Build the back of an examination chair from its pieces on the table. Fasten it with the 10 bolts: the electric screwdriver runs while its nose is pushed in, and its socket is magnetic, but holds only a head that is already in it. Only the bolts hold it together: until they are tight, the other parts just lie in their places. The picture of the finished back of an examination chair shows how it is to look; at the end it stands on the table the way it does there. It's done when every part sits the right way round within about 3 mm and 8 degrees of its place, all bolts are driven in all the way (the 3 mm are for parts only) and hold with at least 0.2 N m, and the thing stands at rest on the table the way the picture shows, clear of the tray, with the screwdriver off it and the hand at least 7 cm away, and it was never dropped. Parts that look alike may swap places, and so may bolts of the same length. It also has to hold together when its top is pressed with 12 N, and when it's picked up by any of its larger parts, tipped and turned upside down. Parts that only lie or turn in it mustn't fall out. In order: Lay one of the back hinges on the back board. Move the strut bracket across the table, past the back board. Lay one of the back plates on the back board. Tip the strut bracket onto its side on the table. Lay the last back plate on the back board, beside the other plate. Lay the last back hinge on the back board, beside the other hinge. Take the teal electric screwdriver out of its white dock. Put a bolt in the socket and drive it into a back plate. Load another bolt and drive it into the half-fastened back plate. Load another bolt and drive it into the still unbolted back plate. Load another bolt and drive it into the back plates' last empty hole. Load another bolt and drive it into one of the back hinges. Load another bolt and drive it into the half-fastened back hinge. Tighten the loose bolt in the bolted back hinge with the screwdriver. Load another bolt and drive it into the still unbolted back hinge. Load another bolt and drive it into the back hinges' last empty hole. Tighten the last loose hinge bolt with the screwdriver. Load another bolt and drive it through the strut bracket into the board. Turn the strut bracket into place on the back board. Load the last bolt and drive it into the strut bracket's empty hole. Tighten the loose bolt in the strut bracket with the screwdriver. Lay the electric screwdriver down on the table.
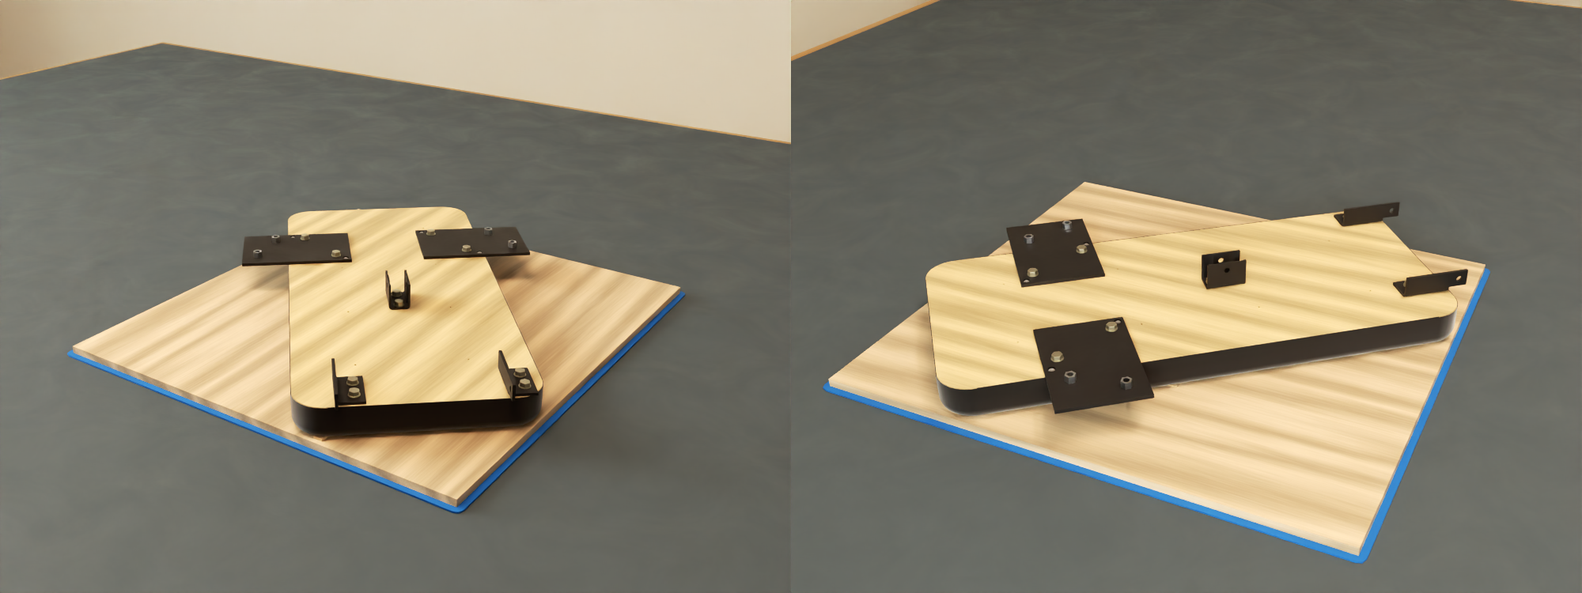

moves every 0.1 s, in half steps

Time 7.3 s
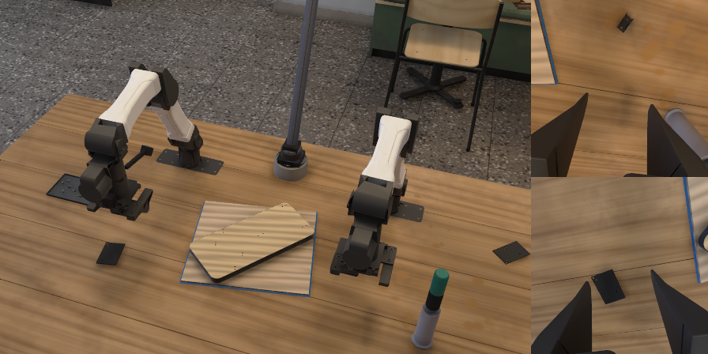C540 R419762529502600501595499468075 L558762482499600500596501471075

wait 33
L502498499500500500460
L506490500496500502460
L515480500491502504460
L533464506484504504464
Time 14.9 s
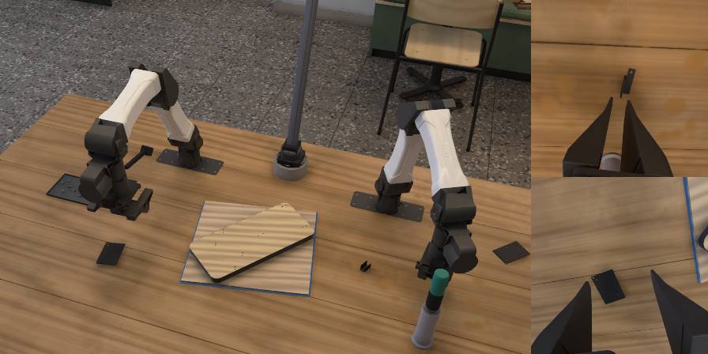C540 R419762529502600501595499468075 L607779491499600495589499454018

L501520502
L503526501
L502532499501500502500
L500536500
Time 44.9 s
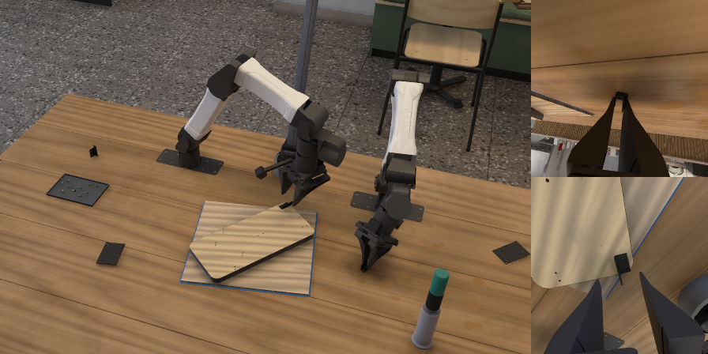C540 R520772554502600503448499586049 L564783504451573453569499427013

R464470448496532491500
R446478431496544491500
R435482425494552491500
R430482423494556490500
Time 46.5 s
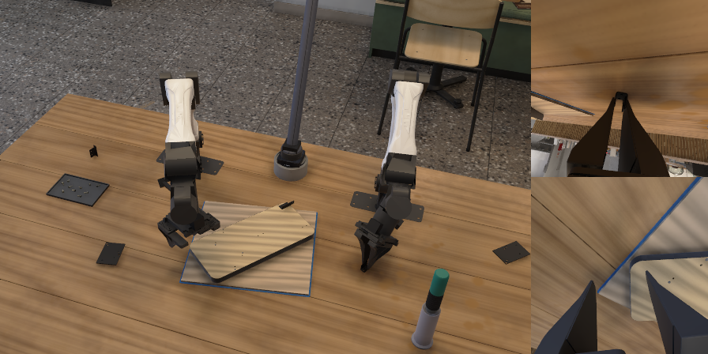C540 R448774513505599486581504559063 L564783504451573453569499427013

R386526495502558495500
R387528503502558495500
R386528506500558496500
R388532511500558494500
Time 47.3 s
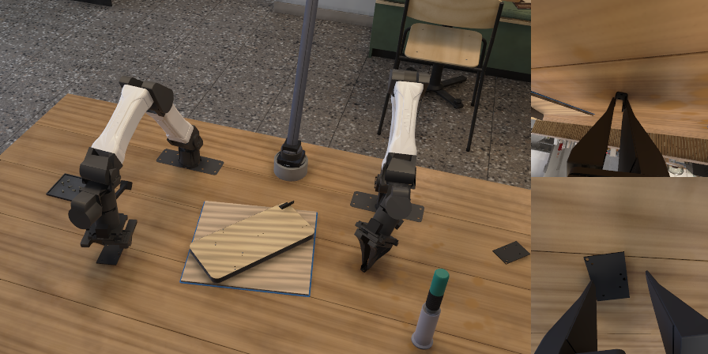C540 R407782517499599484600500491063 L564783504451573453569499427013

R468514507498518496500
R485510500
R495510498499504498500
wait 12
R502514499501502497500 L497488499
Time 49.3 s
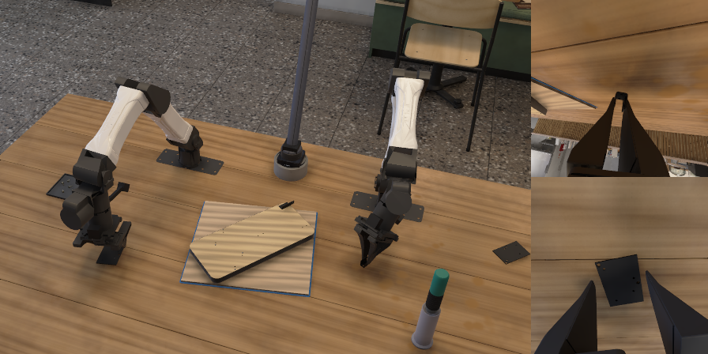C540 R404785518498599484599500487063 L563777503450573454567500426013

R502538499503502501500 L446458474498522501500
R502530499 L434466477500526500500
R501524502 L431470479502528499500
R502524504504500500500 L425470481502528499500
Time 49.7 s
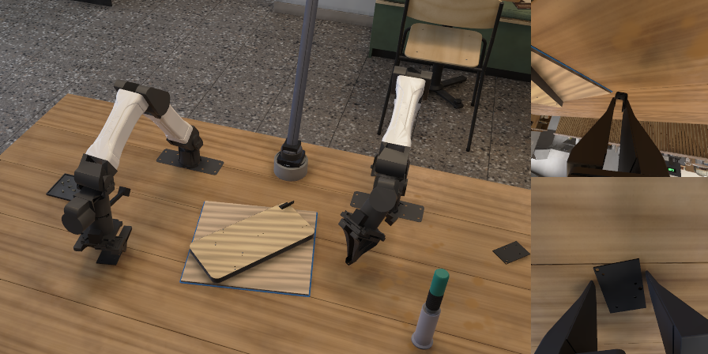C540 R404787517497599484599501486063 L551770497443573462555499416013

L422472482503528501500
L417474486501528502500
L414476490500528500500
L410478496502528499500
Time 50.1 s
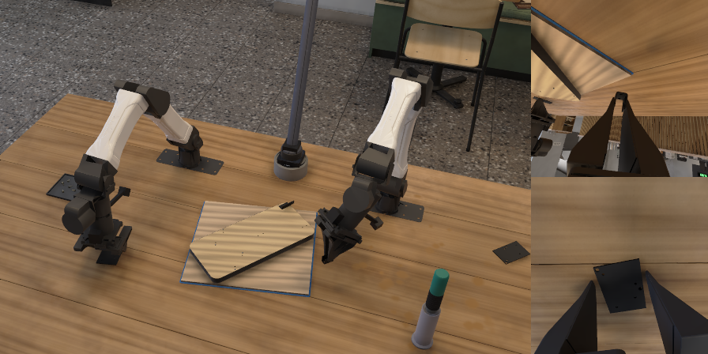C540 R404787517497599484599501486063 L535765494437572472540499408013

L407480499502528499500
L408484503502528499500
L406490508502530499500
L405494515502530499500
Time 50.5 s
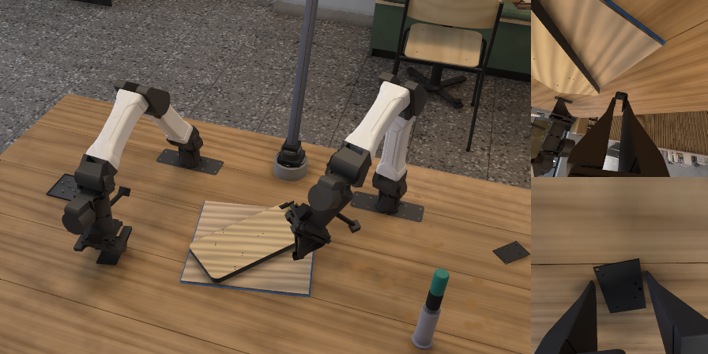C540 R404787517497599484599501486063 L517761494433572483523499403013

L402496525502528499500
L401498532502528499500
L401500538502528499500
L401504543501528497500
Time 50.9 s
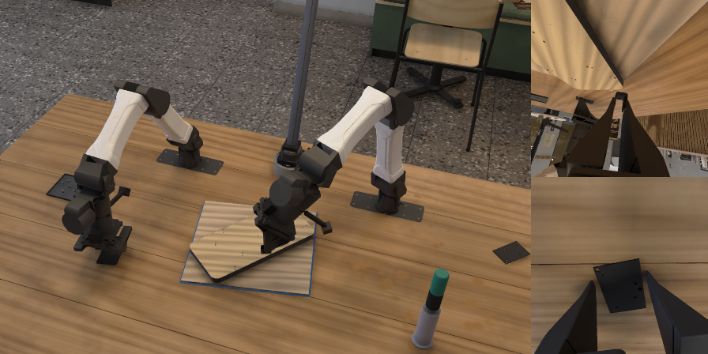C540 R404787517497599484599501486063 L498760499430572495506499400013

L401508549501528497500
L403512554502528499500
L406516560502528499500
L409518567501528497500
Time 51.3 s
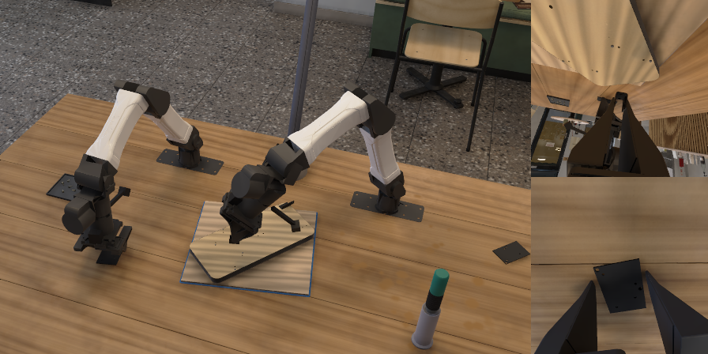C540 R404787517497599484599501486063 L478761508430571507489499401013

L409518574501528497500
L410522582501528497500
L413526587501528497500
L417532594501530497500
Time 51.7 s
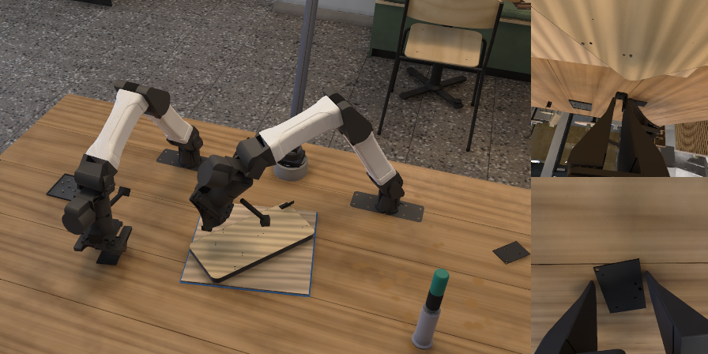C540 R404787517497599484599501486063 L461764523433571519472499404013

L422534601501528497500
L430536609501528497500
L436538614501528497500
L447540613501526497500
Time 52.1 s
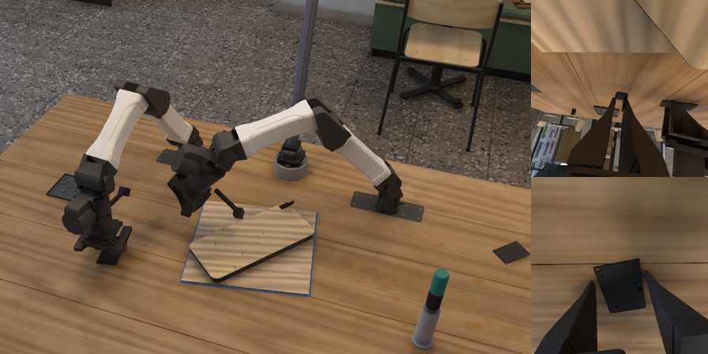C540 R404787517497599484599501486063 L446769543437571531455499411013

L454542609501526497500
L465538590501522497500
L476532564501516497500
L490532543
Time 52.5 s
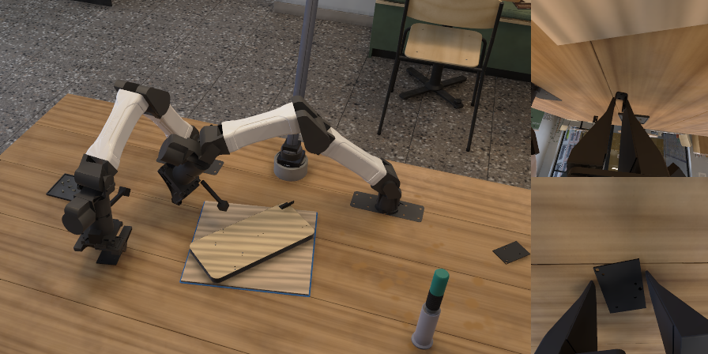C540 R404787517497599484599501486063 L438775560441571539444498417013

L499538524
L503540512
L505544507500502496500
L503536503
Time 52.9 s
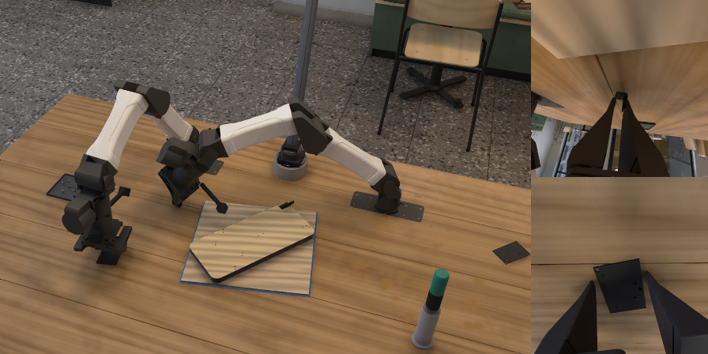C540 R404787517497599484599501486063 L438779563442571540443499418013

hold
L501522502
hold
hold
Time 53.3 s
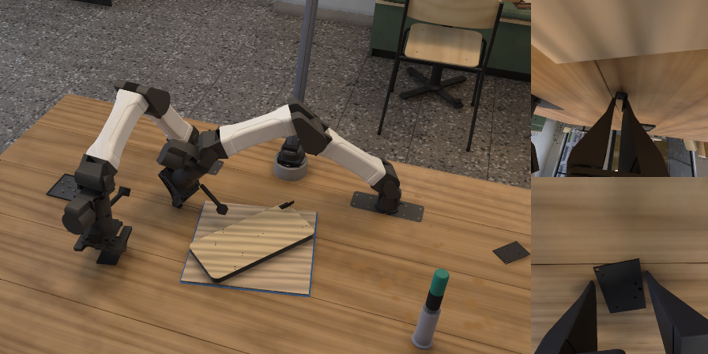C540 R404787517497599484599501486063 L438780562442571540443499418013

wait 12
R503524503
R505526502504500498500 L501522502500500496500
R505528502 L503526501
R504528500 L503526501500500496500
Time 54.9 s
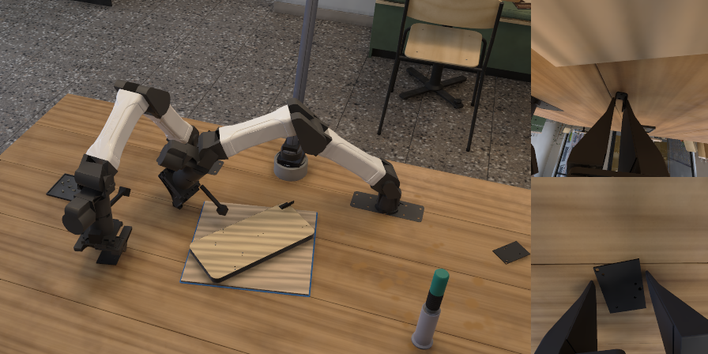C540 R404787517497599484599501486063 L438781562443572540443499418013

R503528501503500497480
hold
hold
hold
hold
hold
R506530500503500497490
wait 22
L503524501500500496514
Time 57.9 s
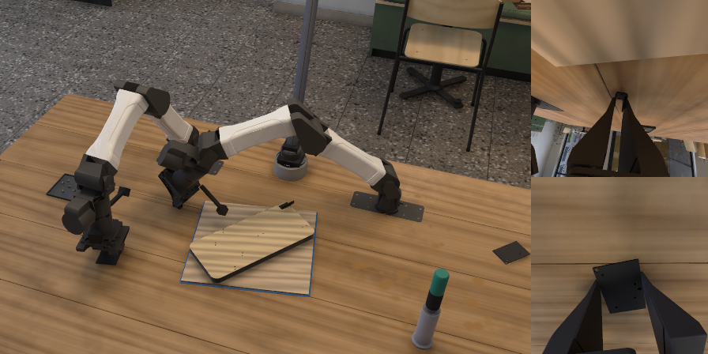C540 R404787517497599484599501486051 L438781563443572540443499418013

L503524501500500496508
hold
hold
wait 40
R506524500 L503518501
